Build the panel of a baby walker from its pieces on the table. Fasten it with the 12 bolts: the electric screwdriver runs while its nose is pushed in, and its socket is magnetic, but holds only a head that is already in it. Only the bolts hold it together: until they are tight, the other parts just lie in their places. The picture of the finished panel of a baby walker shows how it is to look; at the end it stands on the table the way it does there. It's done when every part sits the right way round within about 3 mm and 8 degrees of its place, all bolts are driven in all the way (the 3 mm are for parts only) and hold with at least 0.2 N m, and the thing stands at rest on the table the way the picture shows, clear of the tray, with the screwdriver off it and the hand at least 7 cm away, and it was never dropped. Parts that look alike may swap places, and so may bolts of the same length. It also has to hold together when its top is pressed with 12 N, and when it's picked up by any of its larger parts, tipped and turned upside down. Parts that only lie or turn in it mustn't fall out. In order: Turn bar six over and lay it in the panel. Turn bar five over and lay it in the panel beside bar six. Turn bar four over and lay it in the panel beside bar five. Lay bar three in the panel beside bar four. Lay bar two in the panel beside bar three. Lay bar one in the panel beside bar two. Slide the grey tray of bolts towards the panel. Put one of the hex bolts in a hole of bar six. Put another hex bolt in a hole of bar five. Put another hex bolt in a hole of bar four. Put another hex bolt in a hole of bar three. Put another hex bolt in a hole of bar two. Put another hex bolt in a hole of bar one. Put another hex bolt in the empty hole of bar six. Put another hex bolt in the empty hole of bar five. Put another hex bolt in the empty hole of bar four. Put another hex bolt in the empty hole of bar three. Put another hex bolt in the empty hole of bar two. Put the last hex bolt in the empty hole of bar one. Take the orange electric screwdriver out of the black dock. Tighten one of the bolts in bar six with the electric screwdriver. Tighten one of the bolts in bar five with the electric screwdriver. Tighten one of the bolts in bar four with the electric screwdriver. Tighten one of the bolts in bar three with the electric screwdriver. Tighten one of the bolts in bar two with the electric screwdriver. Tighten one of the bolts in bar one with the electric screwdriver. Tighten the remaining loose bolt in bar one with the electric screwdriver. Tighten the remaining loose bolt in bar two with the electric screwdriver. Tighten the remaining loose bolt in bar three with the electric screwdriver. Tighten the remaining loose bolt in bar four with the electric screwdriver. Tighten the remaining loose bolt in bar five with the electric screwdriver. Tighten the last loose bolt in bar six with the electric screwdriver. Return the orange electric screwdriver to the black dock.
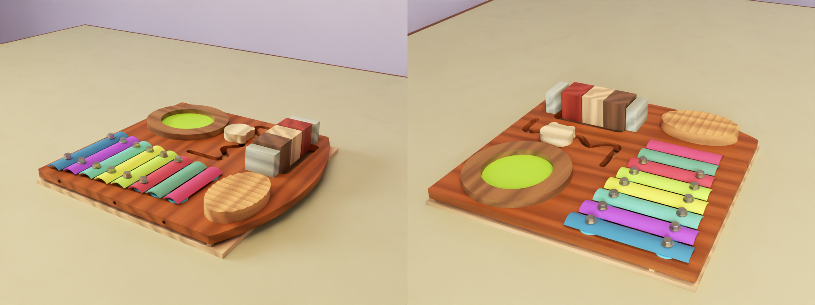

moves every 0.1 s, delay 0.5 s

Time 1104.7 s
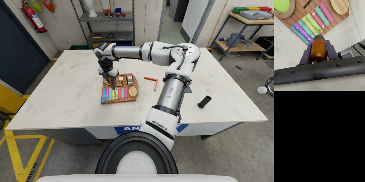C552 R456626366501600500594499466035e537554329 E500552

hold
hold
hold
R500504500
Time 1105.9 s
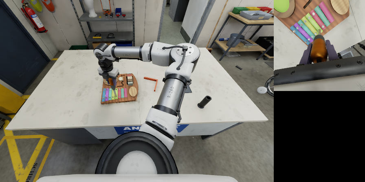C552 R456626366501600500594499466035e537554329 E500552

R500504500
hold
hold
R500504500
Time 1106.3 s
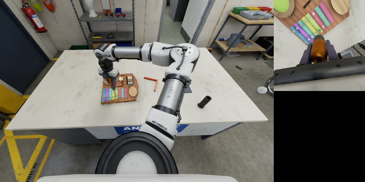C552 R456627366501600500594499466035e538555329 E500552

hold
hold
hold
hold
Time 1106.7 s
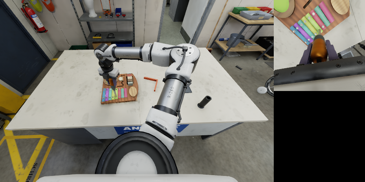C552 R456627366501600500594499466035e538555329 E500552

hold
hold
R499503501
hold
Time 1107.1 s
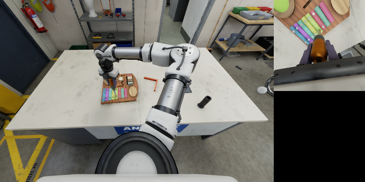C552 R456627366501600500594499466035e538555330 E500552

hold
R500503500
hold
hold
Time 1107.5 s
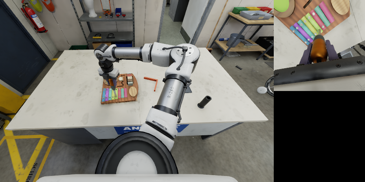C552 R456627366501600500594499467035e537555330 E500552

hold
hold
hold
hold
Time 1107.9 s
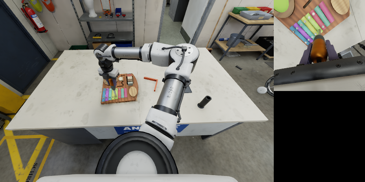C552 R456627366501600500594499466035e537555330 E500552

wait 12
R500500500
R500494500
R497489499
R490486498
R485489498
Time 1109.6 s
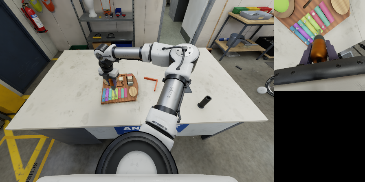C552 R456627366501600500594499466035e537555330 E500552

R485497498
R489501499
R494501499
hold
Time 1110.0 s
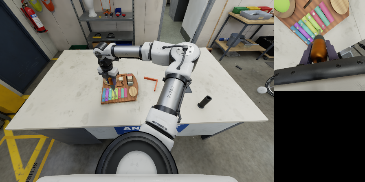C552 R454624366501600500594499466035e536553329 E500552

hold
hold
hold
hold
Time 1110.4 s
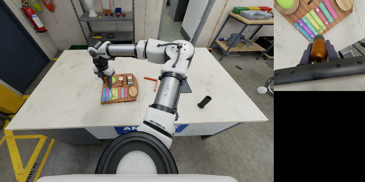C552 R450623365501600500594499466035e533553331 E500552

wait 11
R500500499
hold
R501501499
R500501500
R500501501
R500501501
hold
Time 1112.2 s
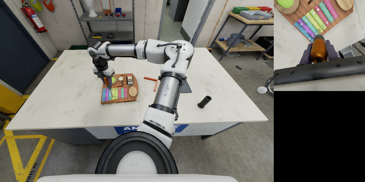C552 R450624365501600500594499466035e533553331 E500552

hold
R500501500
R500502500
R500503499
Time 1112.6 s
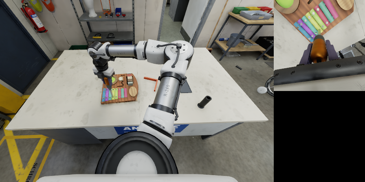C552 R450624365501600500594499466035e533553331 E500552

hold
R501503500
R501504501
R500504501
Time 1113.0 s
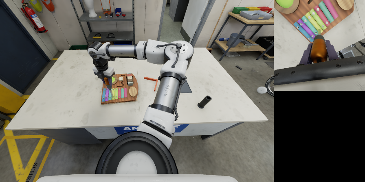C552 R450624365501600500594499466035e533553331 E500552

R500505500
hold
R501505500
hold
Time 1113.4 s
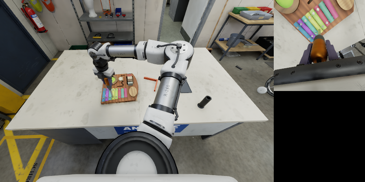C552 R450625365501600500594499466035e533553331 E500552

hold
hold
R500503501
hold
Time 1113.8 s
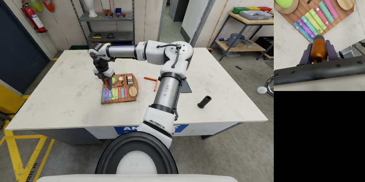C552 R450626365501600500594499466035e533554332 E500552

R500503500
R500504500
hold
hold
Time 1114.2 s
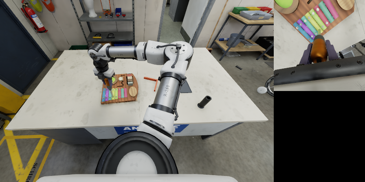C552 R450626365501600500594499466035e533554332 E500552

hold
hold
hold
R500503501
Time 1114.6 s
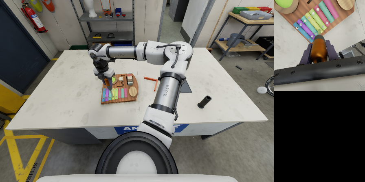C552 R450626365501600500594499466035e533554332 E500552

hold
R500504500
hold
hold
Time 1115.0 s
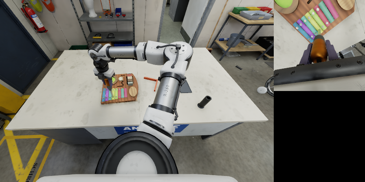C552 R450626365501600500594499466035e533554332 E500552

hold
R500504500
hold
hold
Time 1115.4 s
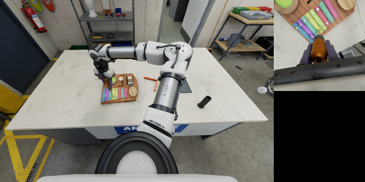C552 R450627365501600500594499466035e533554332 E500552

hold
hold
R501503500
hold
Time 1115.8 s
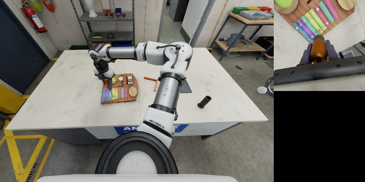C552 R450627365501600500594499466035e533554332 E500552

hold
R500503500
hold
hold
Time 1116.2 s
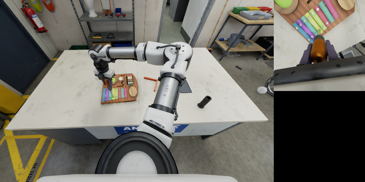C552 R450627365501600500594499466035e533554332 E500552

hold
hold
hold
hold
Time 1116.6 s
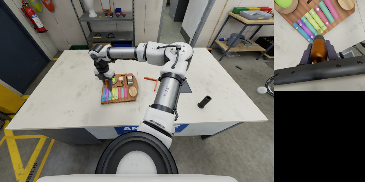C552 R450627365501600500594500466034e533554332 E500552

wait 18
R500501500
R500494501
R498488501
R492486499
R487489497
R485497497
R487501498
R493501499
hold
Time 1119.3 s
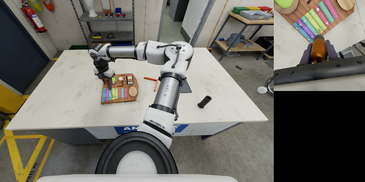C552 R449624365501600500594499466034e532553331 E500552

hold
hold
hold
hold
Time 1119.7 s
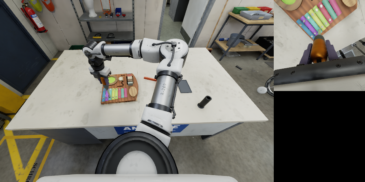C552 R444623364501600500594499466034e528552333 E500552

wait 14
R500500499
hold
R501500500
R501500500
R500501500
hold
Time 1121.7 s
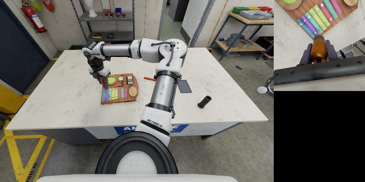C552 R444624364501600500594499466034e528553333 E500552

hold
R500500500
hold
R500501500
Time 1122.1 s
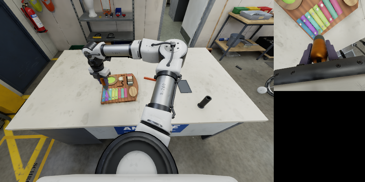C552 R444624364501600500594499466034e528553333 E500552

R500502501
R500503501
hold
R501504500
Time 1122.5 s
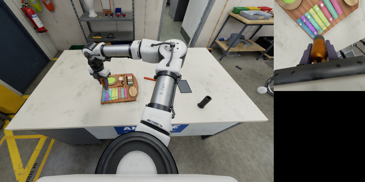C552 R444624364501600500594499466034e528553333 E500552

R501504500
R500504500
R500504500
R501505501
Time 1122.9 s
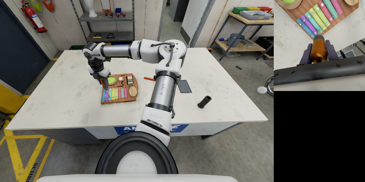C552 R444625364501600500594499466034e528553334 E500552

hold
R501505501
hold
R501505500
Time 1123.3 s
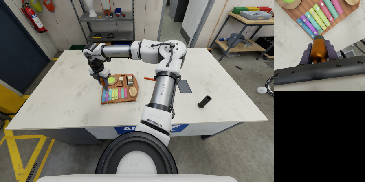C552 R444625364500600499594500466034e528554334 E500552

R501505501
hold
R500500501500500500500
hold
R501501500501500499500
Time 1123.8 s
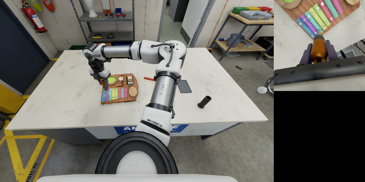C552 R444626364500600499594500466034e528554334 E500552

hold
R501502501
hold
hold
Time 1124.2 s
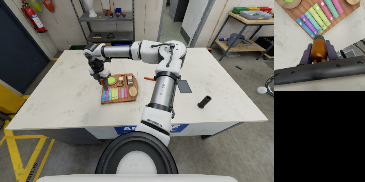C552 R444625364500600499594500466034e528554333 E500552

hold
hold
hold
hold
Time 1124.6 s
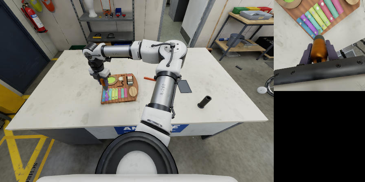C552 R444625364500600499594500466034e528554333 E500552

hold
hold
R501501501
R501499502
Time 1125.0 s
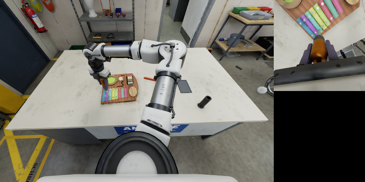C552 R444625364500600499594500466034e528554334 E500552

hold
R501500501
hold
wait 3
R501501500
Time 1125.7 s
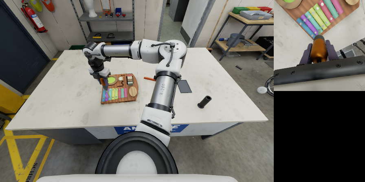C552 R444625364500600499594500466034e528553333 E500552

hold
R501502500
R500503500
hold
R500504500
R500505501
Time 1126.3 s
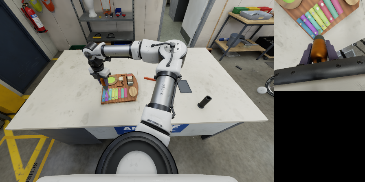C552 R444625364500600499594500466034e528553333 E500552

R500506501
hold
R501505500
hold
